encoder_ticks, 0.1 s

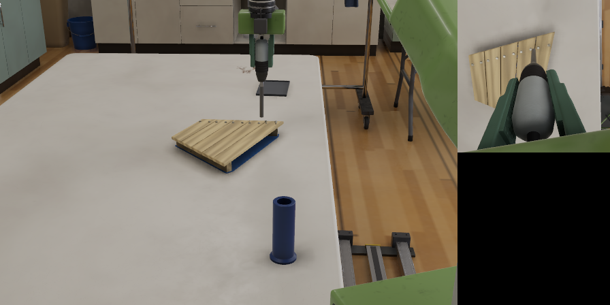R joints -2 51 72 0 57 -155, 1036 27 946, 0 0 -100, -40 -92 0, 32. Torso joints 619. Base. Camera -443 530 1381, 89 -25 -39, -28 -96 -2
2031,2627,2867,2050,2697,284,32,619,0,0,2048

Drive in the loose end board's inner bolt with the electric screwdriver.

2030,2626,2867,2050,2698,285,23,619,0,0,2048
